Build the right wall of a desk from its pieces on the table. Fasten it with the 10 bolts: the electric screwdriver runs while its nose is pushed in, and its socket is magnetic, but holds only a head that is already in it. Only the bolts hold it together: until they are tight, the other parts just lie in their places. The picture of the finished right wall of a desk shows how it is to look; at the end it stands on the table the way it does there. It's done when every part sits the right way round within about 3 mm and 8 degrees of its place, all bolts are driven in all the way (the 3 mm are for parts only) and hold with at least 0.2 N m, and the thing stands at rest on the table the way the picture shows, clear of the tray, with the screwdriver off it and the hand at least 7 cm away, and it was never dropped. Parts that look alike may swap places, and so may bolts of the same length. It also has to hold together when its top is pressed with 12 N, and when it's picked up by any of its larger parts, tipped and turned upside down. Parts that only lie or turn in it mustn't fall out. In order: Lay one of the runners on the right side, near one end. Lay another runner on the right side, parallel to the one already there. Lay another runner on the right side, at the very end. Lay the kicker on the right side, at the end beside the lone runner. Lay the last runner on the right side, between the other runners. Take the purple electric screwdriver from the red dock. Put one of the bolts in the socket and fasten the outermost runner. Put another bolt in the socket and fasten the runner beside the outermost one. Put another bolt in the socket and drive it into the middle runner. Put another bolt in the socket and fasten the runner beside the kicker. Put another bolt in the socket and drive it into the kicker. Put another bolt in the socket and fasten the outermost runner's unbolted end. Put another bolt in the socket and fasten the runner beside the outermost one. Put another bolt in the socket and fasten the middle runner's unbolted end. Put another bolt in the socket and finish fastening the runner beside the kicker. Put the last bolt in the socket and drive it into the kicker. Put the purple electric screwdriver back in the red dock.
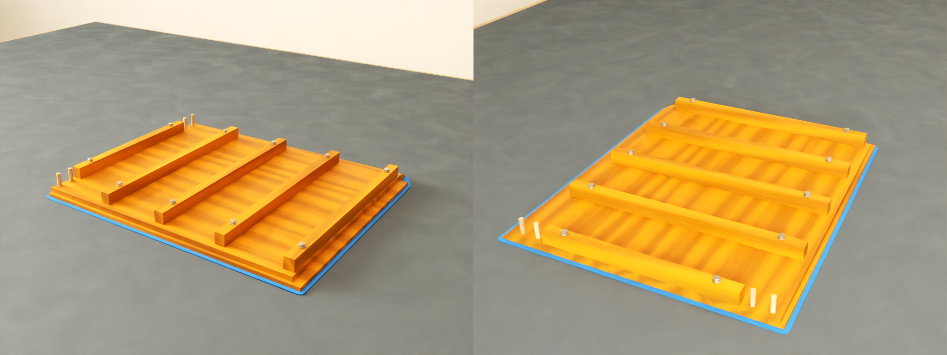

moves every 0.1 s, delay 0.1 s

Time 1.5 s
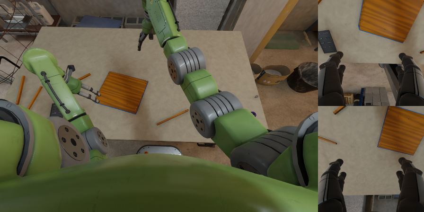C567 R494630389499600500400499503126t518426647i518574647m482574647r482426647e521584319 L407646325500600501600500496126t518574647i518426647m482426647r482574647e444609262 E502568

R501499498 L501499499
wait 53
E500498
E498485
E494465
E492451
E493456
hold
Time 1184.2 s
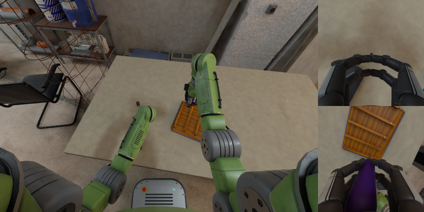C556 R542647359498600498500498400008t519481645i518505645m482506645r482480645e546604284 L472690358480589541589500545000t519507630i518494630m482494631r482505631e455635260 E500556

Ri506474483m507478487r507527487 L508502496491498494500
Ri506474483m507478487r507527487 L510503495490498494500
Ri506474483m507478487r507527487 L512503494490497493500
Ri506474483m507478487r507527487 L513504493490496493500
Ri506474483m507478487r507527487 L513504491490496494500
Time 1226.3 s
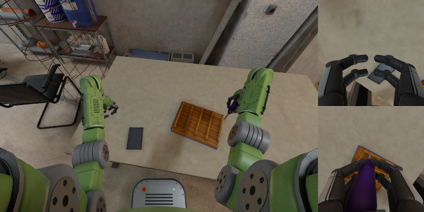C556 R609665358499600497511497401008t519481645i518505645m482506645r482480645e572606290 L424672355499600501582500557011t519514631i518486631m482486631r482514631e441618279 E500556

Ri508475484m508478487r508527487
Ri508475484m508478487r508527487
Ri508475484m508478487r508527487
Ri508475484m508478487r508527487
Ri508475484m508478487r508527487
Ri508475484m508478487r508527487
Ri508475484m508478487r508527487
Ri508475484m508478487r508527487
Ri508475484m508478487r508527487
Ri508475484m508478487r508527487
Ri508475484m508478487r508527487
Ri508475484m508478487r508527487
Ri508475484m508478487r508527487
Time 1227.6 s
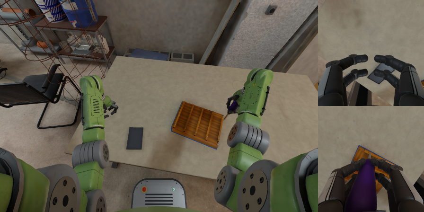C556 R609665358499600497511498401008t519481645i518505645m482506645r482480645e572607290 L424672355499600501582500557011t519514631i518486631m482486631r482514631e441618279 E500556

Ri508475485m508478487r508527487
Ri508475485m508478487r508527487
Ri508475484m508478487r508527487
Ri508475484m508478487r508527487
Ri508475484m508478487r508527487
Ri508475485m508478487r508527487
Ri508475485m508478487r508527487
Ri508475485m508478487r508527487
Ri508475484m508478487r508527487
Ri508475484m508478487r508527487
Ri508475485m508478487r508527487
Ri508475485m508478487r508527487
Ri508475485m508478487r508527487
Ri508475484m508478487r508527487
Ri508475484m508478487r508527487
Ri508475485m508478487r508527487
Ri508475485m508478487r508527487
Ri508475485m508478487r508527487
Ri508475485m508478487r508527487
Ri508475485m508478487r508527487
Ri508475485m508478487r508527487
R499498501i508475485m508478487r508527487
R499497505i508475485m508478487r508527487
R499497505i508475485m508478487r508527487
R499497503i508475484m508478487r508527487
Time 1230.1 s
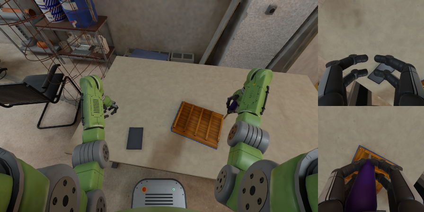C556 R609666359499600497511497401008t519481645i518505645m482506645r482480645e573607291 L424672355499600502582500557011t519514631i518486631m482486631r482514631e441618279 E500556

R499499501i508475485m508478487r508527487
R499500500i508475485m508478487r508527487
R499501498i508475485m508478487r508527487
R500501498i508475485m508478487r508527487
R500501499i508475485m508478487r508527487
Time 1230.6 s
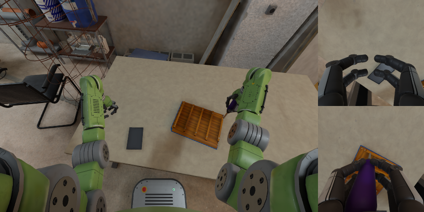C556 R609666360499600497511497401008t519481645i518505645m482505645r482480645e573607292 L424672355499600502582500557011t519514631i518486631m482486631r482514631e441618279 E500556

R499501499i508475485m508478487r508527487
R499501499i508475484m508478487r508527487
Ri508475484m508478487r508527487
R499499499i508475485m508478487r508527487
R499499499i508475485m508478487r508527487
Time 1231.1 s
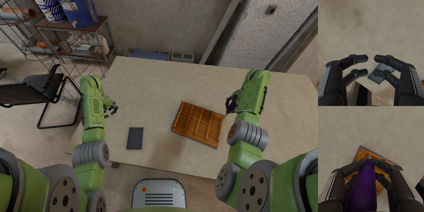C556 R609668360499600497511497401008t519481645i518505645m482505645r482480645e573608292 L424672355499600501582500557011t519514631i518486631m482486631r482514631e441618279 E500556

R499500499i508475485m508478487r508527487
Ri508475485m508478487r508527487
R499499499i508475484m508478487r508527487
R500499499i508475485m508478487r508527487
R500500499i508475485m508478487r508527487
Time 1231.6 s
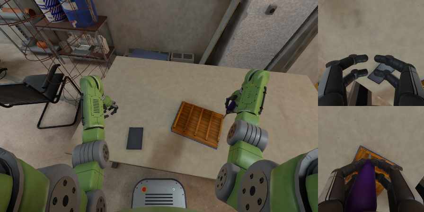C556 R609669360499600497511497401008t519481645i518505645m482505645r482480645e573608292 L424672355499600501582500557011t519514631i518486631m482486631r482514631e441618279 E500556

Ri508475485m508478487r508527487
R499499498i508475484m508478487r508527487
R499499498i508475484m508478487r508527487
R499500499i508475484m508478487r508527487
R499500499i508475485m508478487r508527487
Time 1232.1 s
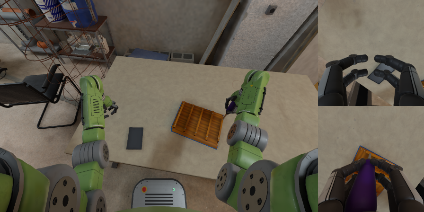C556 R609670360499600497511497401008t519481645i518505645m482505645r482480645e573608292 L424672355499600501582500557011t519514631i518486631m482486631r482514631e441618279 E500556

Ri508475485m508478487r508527487
Ri508475484m508478487r508527487
Ri508475484m508478487r508527487
Ri508475485m508478487r508527487
Ri508475485m508478487r508527487
Ri508475485m508478487r508527487e501512502
Ri508475484m508478487r508527487 Le500500501
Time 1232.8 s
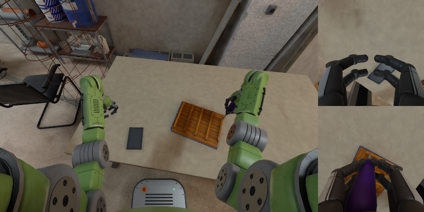C556 R609670360499600497511497401008t519481645i518505645m482506645r482480645e573608292 L424671355499600502582500557011t519514631i518486631m482486631r482514631e441618279 E500556

Ri508475484m508478487r508527487 L500500498
Ri508475484m508478487r508527487
R499501498i508475485m509478487r508527487
Ri508475485m509478487r508527487
R499500499i508475485m509478487r508527487
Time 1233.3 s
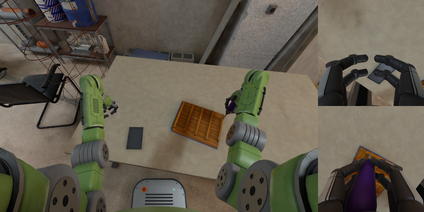C556 R609669360499600497511497401008t519481645i518505645m482505645r482480645e573610292 L424670355499600501582500557011t519514631i518486631m482486631r482514631e441617279 E500556

Ri508475484m509478487r508527487
Ri508475484m509478487r508527487
Ri508475485m509478487r508527487
Ri508475485m509478487r508527487
Ri508475485m509478487r508527487
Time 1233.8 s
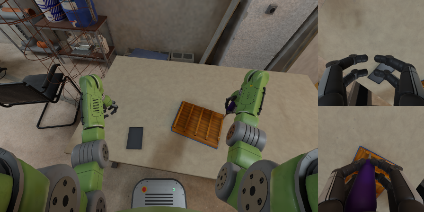C556 R609669360499600497511497401008t519481645i518505645m482505645r482480645e573610292 L424671355499600502582500557011t519514631i518486631m482486631r482514631e441617279 E500556

Ri508475485m509478487r508527487
Ri508475485m509478487r508527487
Ri508475485m509478487r508527487
Ri508475485m509478487r508527487
Ri508475485m509478487r508527487
Ri508475485m509478487r508527487e501505502
Ri508475485m509478487r508527487
Ri508475485m509478487r508527487
Ri508475485m509478487r508527487
Ri508475485m509478487r508527487
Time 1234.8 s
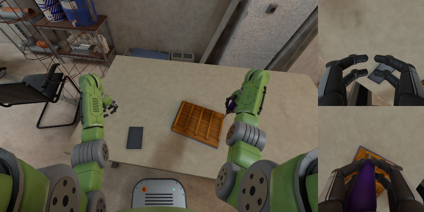C556 R609668360499600497511497401008t519481645i518505645m482505645r482480645e573610292 L424669355499600502582500557011t519514631i518486631m482486631r482514631e441616280 E500556

Ri508475485m509478487r508527487
Ri508475485m509478487r508527487
Ri508475485m509478487r508527487
Ri508475485m509478487r508527487
Ri508475485m509478487r508527487
Ri508475485m509478487r508527487
Ri508475485m509478487r508527487
Ri508475485m509478487r508527487
Ri508475485m509478487r508527487
Ri508475485m509478487r508527487
R500500499i508475485m509478487r508527487
R500501499i508475485m509478487r508527487
R500502499i508475485m509478487r508527487
R500503499i508475484m509478486r508527487
Ri508475485m509478487r508527487
R499503499i508475485m509478487r508527487
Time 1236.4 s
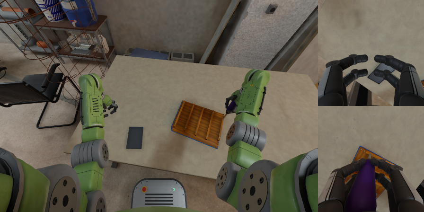C556 R609669361499600497511498401008t519481645i518505644m482505645r482480645e573610292 L424669355499600502582500557011t519514631i518486631m482486631r482514631e441616280 E500556

Ri508476485m509478487r508527487
R500503499i508476485m509478487r508527487
R500503499i508476485m509478487r508527487
Ri508476485m509478487r508527487
R500503498i508476485m509478487r508527487
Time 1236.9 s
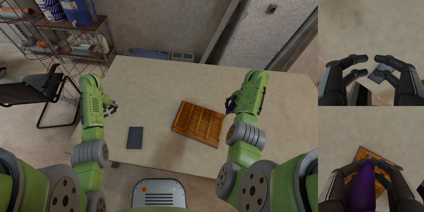C556 R609669361499600497511498401008t519481645i518505644m482505645r482480645e573610293 L424669356499600502582500557011t519514631i518486631m482486631r482514631e442616280 E500556

R500504498i508476485m509478487r508527487
Ri508476485m509478487r508527487
Ri508476485m509478487r508527487
Ri508476485m509478487r508527487
R500504499i508476485m509478487r508527487
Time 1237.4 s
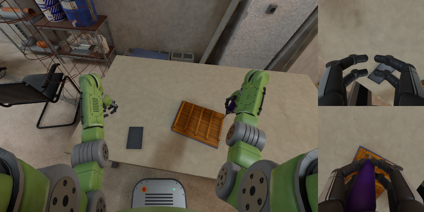C556 R609669361499600498511498401008t519481645i518505644m482505645r482480645e573611292 L424669356499600502582500557011t519514631i518486631m482486631r482514631e442616280 E500556

Ri508476485m509478487r508527487
Ri508476485m509478487r508527487
Ri508476485m509478487r508527487
Ri508476485m509478487r508527487
R500504499i508476485m509478487r508527487
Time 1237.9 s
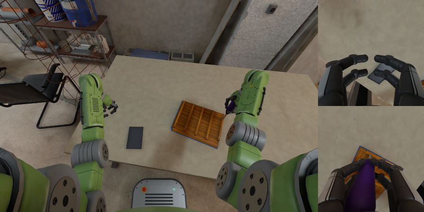C556 R609670361499600498511498401008t519481645i518505644m482505645r482480645e573611293 L424669356499600502582500557011t519514631i518486631m482486631r482514631e442616280 E500556

Ri508476485m509478487r508527487
R500504498i508476485m509478487r508527487
Ri509476485m509478487r508527487
Ri509476485m509478487r508527487
R500504499i509476485m509478487r508527487
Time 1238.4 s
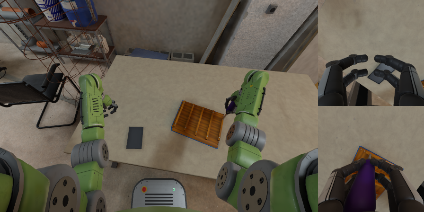C556 R609670361499600498511498401008t519481645i518505644m482505645r482480645e573611293 L424669356499600502582500557011t519514631i518486631m482486631r482514631e442616280 E500556

Ri509476485m509478487r508527487
Ri509476485m509478487r508527487
Ri509476485m509478487r508527487
R500504498i509476485m509478487r508527487
Ri509476485m509478487r508527487
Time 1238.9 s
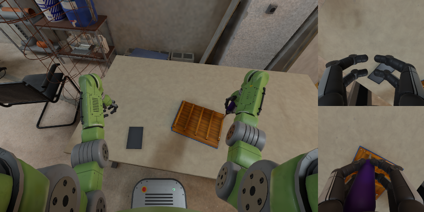C556 R609670361499600498511498401008t519481645i518505644m482505645r482480645e573611293 L424669356499600502582500557011t519514631i518486631m482486631r482514631e442616280 E500556

Ri509476485m509478487r508527487
R500504499i509476485m509478487r508527487
Ri509476485m509478487r508527487
Ri509476485m509478487r508527487
Ri509476485m509478487r508527487
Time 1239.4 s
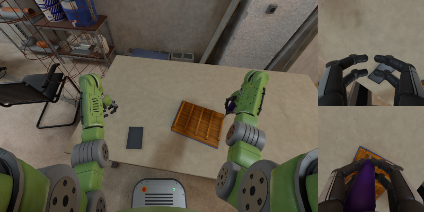C556 R609670361499600498511498401008t519481645i518505644m482505645r482480645e573611293 L424669356499600502582500557011t519514631i518486631m482486631r482514631e442616280 E500556

R499504498i509476485m509478487r508527487
Ri509476485m509478487r508527487
Ri509476485m509478487r508527487
R500504499i509476485m509478487r508527487
Ri509476485m509478487r508527487
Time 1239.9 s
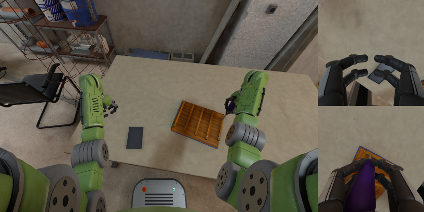C556 R609670361499600498511498401008t519481645i518505644m482505645r482480645e573611292 L424669356499600502582500557011t519514631i518486631m482486631r482514631e442616280 E500556

Ri509476485m509478487r508527487
R500504498t497516493i509476485m509478487r508527487
Ri509476485m509478487r508527487
Ri509476485m509478487r508527487
R500504499i509476485m509478487r508527487
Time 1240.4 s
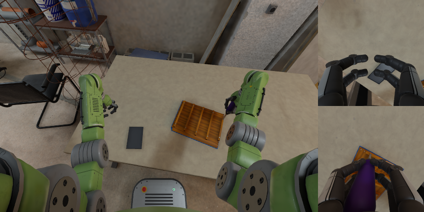C556 R609670361499600498511498401008t519481645i518505644m482505645r482480645e573611293 L424669356499600502582500557011t519514631i518486631m482486631r482514631e442616280 E500556

Ri509476485m509478487r508527487
Ri509476485m509478487r508527487
Ri509476485m509478487r508527487
R500504498i509476485m509478487r508527487
Ri509476485m509478487r508527487
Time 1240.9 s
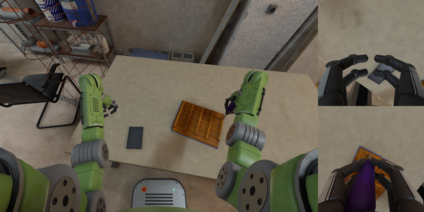C556 R609671361499600497511498401008t519481645i518505644m482505645r482480645e573611293 L424669356499600502582500557011t519514631i518486631m482486631r482514631e442616280 E500556

Ri509476485m509478487r508527487
R500504499i509476485m509478487r508527487
Ri509476485m509478487r508527487
Ri509476485m509478487r508527487
Ri509476485m509478487r508527487
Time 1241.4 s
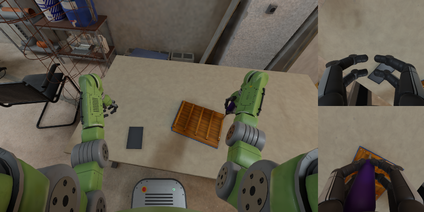C556 R609671361499600498511498401008t519481645i518505644m482505645r482480645e573611293 L424669356499600502582500557011t519514631i518486631m482486631r482514631e442616280 E500556

Ri509476485m509478487r508527487
Ri509476485m509478487r508527487
R499504498i509476485m509479487r508527487
Ri509476485m509479487r508527487
R500504499i509476485m509478487r508527487
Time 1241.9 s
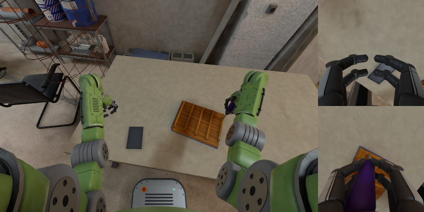C556 R609671361499600498511498401008t519481645i518505644m482505645r482480645e573611293 L424669356499600502582500557011t519514631i518486631m482486631r482514631e442616280 E500556

R500504499i509476485m509478487r508527487
Ri509476485m509478487r508527487
Ri509476485m509478487r508527487
Ri509476485m509478487r508527487
Ri509476485m509478487r508527487
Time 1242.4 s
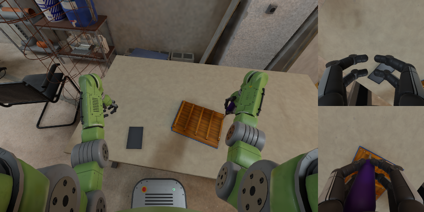C556 R609671361499600498512498401008t519481645i518505644m482506645r482480645e573611293 L424669356499600502582500557011t519514631i518486631m482486631r482514631e442616280 E500556

Ri509476485m509478487r508527487
Ri509476485m509478487r508527487e500519501
Ri509476485m509478487r508527487 Le500500501
Ri509476485m509478487r508527487
Rt499516493i500476486m500477486r500526489
